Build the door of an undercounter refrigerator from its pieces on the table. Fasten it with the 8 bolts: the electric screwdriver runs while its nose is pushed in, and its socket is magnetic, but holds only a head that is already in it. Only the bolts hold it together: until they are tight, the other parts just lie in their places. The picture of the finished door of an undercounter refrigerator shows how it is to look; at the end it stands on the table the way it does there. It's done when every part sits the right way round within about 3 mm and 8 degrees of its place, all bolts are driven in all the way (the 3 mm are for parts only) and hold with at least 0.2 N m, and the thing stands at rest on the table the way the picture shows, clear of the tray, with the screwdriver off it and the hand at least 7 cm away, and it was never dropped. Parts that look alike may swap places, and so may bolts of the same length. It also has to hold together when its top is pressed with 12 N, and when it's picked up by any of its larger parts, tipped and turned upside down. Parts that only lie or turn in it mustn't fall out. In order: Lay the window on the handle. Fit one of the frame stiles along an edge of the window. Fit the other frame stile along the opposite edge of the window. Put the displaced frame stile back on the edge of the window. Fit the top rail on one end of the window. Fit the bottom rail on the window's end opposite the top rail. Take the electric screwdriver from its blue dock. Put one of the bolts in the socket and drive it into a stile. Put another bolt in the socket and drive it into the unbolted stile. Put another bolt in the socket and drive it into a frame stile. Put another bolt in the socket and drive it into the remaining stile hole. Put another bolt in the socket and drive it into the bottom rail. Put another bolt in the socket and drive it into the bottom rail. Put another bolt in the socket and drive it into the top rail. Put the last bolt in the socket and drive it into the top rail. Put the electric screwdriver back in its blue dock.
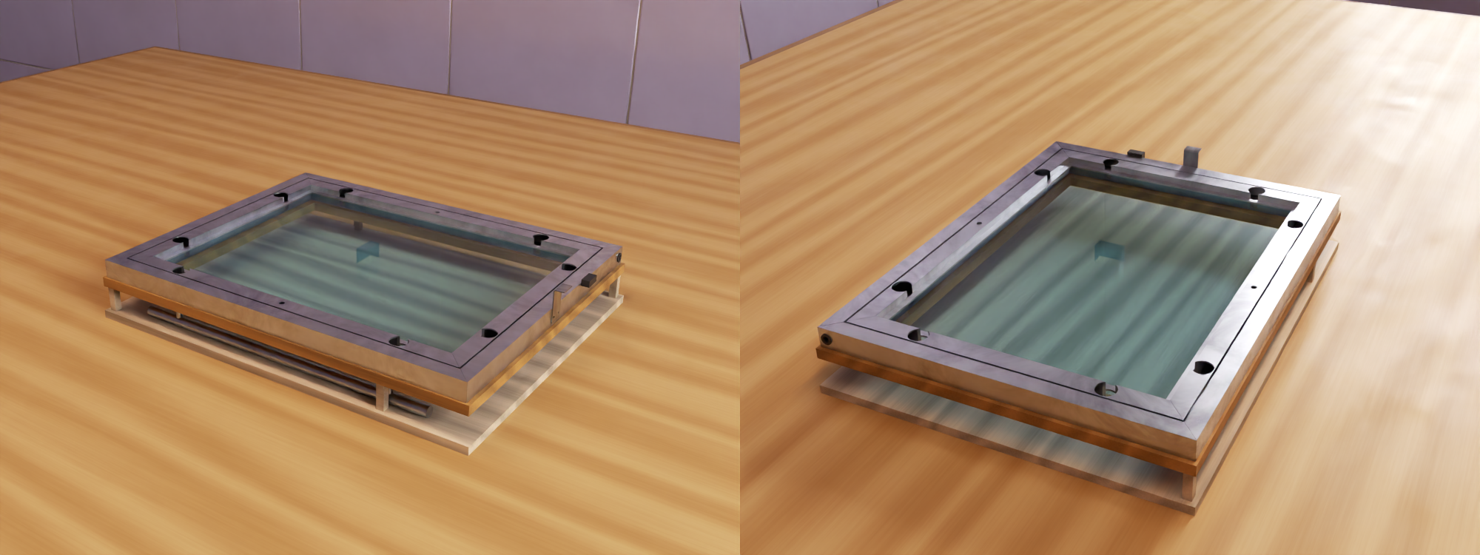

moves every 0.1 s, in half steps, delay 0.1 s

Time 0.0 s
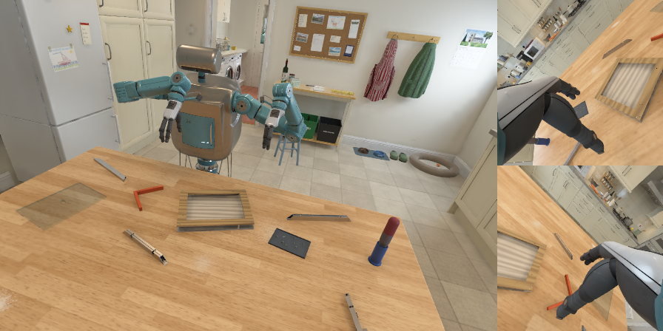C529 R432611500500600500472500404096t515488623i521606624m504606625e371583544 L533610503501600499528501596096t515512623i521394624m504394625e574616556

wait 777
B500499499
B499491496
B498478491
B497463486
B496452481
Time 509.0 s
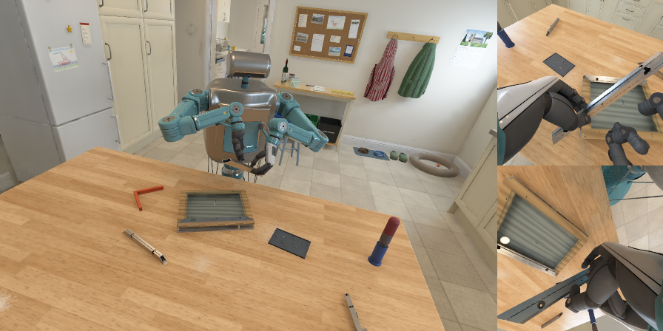C529 R504631494520537409514591540025t516519607i517574608m506544574e431605505 L519642495432573500454457578008t515467625i523444626m506443625e601623547

R507502506487474522500
R503504505489474524500e507470495
R501506504489474524500e505458497 Li498513494
R499504504489476524500
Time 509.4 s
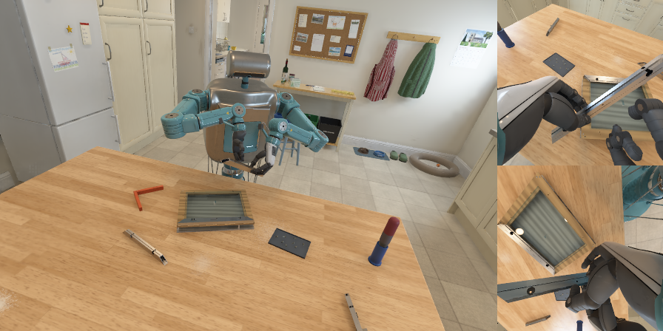C529 R506631494531533411491594532025t516519607i517574608m506544574e433599504 L519642495432573501454457578008t514467624i524444626m506443625e601623547

R499504506489476524500
R499506504488476526500 L500500500t504480493
R499504504488476526500e509470498
R499504504489476524500e508458500
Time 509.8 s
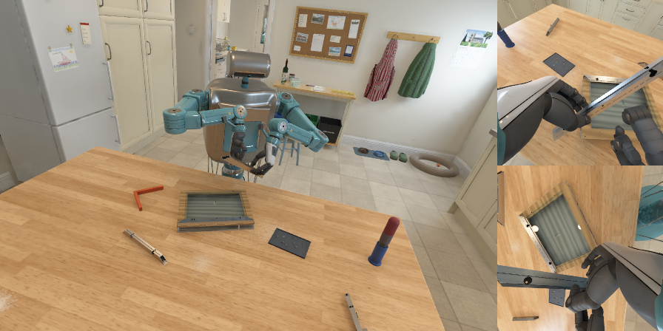C529 R506632495541532415469593520025t516519607i517574608m506544574e435595503 L519642495432573501454457578008t514467624i525445625m506442626e601623548

R499504504489476524500
R500504502489476524500
R500504502489476524500
R500504502491478523500 Lt505480493
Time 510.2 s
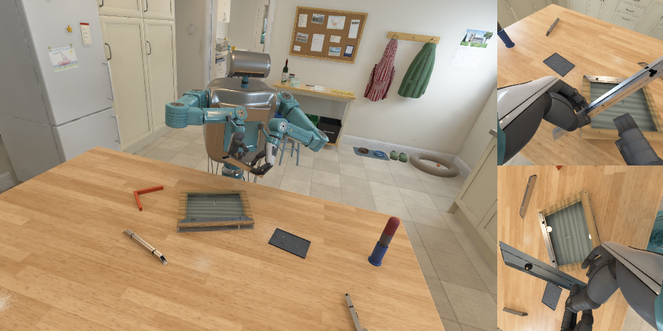C529 R506633496550533420450587505025t516519607i517574608m506544574e436590503 L519642495432573501454457578008t514467624i525445625m506442626e601623548

R500502502492482519500
R502502500495488513500
R502502500496492507500
R500500500497496504500
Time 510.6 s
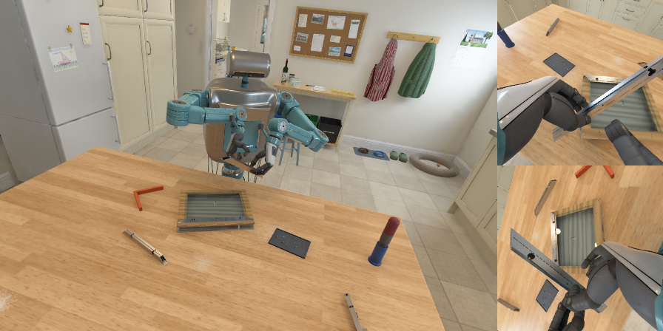C529 R506634497554535424441581495025t516519607i517574608m506544574e438588503 L519642495432573501454457578008t515467625i525445625m506442626e601623548

hold
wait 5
Lt505480493
Li496513495
hold
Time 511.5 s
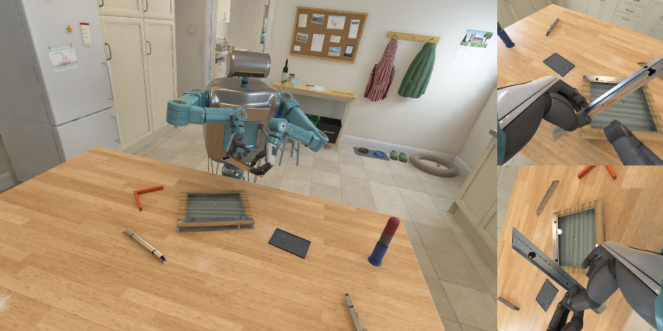C529 R506634497555535424441581495025t516519607i517574608m506544574e438588503 L519642495432573501454457578008t515467625i525445625m506442626e601623548

hold
hold
Li497514494
hold
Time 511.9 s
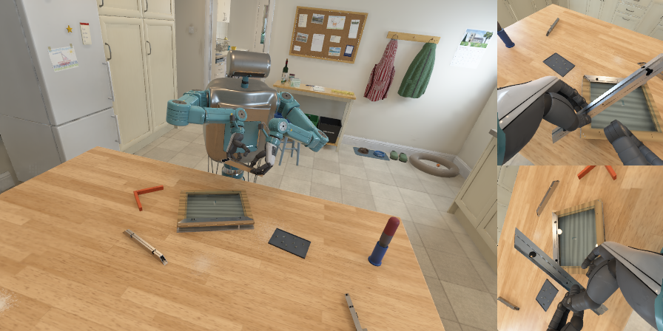C529 R506634497555535424441581495025t516519607i517574608m506544574e438588503 L519642495432573501454457578009t515467625i524444626m506442625e601623548

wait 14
Lt505480493
hold
Lm500505498
hold
hold
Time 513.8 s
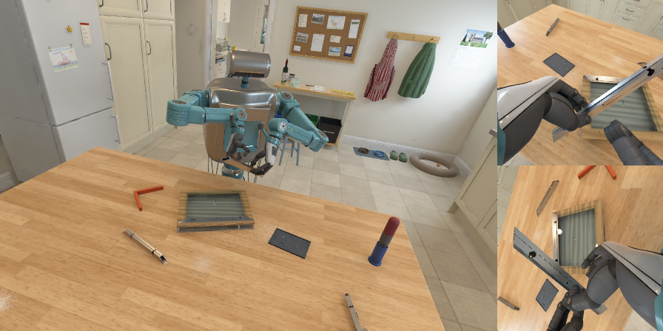C529 R506634497555535424441581495025t516519607i517574608m506544574e438588503 L519642495432573501454457578008t515467625i525445626m507442626e601623548

hold
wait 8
R501502496
R504504491500502502500
R510508484497502504500
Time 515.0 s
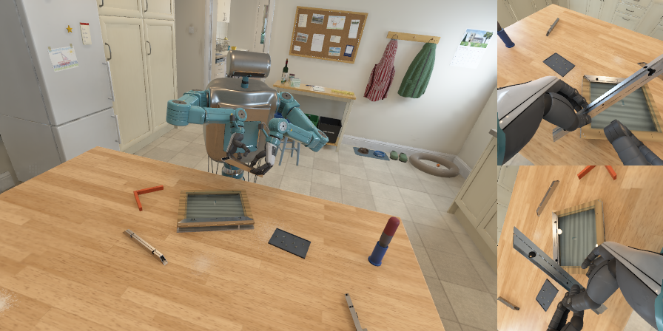C529 R506634496554535424441581495025t516519607i517574608m506544574e438588503 L519642495432573500454457578009t515467625i525445626m507442626e601623548

R516512475495502503500
R517514469493502503500
R517514469493502503500 Lt506480493
R514510474
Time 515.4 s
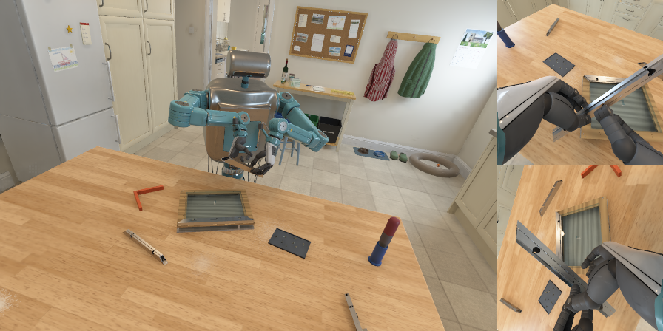C529 R510636490552533421439579493025t516519607i517574608m506544574e441589503 L519642495432573500454457578009t515467625i525445626m507442626e601623548

R512508482498500502500
R508506489 Lt505480493m499505498
R503504495
hold
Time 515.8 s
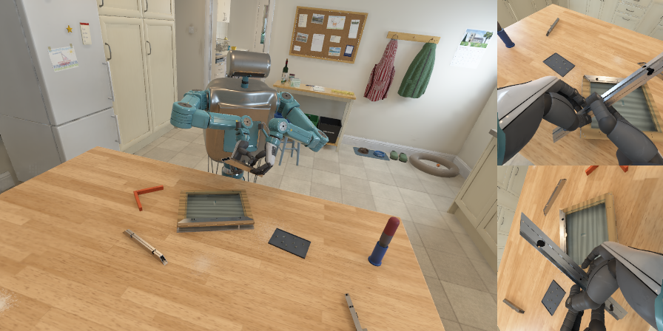C529 R512638487552532421438578492025t516519607i517574608m506544574e442590503 L519642495432573500454457578009t516467625i525445626m507442626e601623548

R500500500
Rt501501500i500498500
Rt501505500i500495500
hold
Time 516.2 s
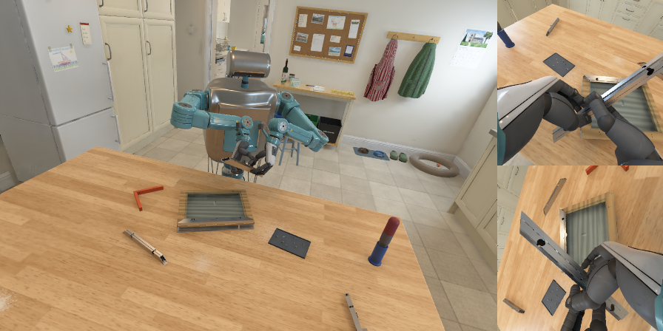C529 R512638487552532421438578492023t516520607i517572608m506544574e442590503 L519642495432573501454457578009t516467625i525445626m506442626e601623548

Ri501495500
Ri501495500
Rt500502499i500495500
Rt500502499i500495500
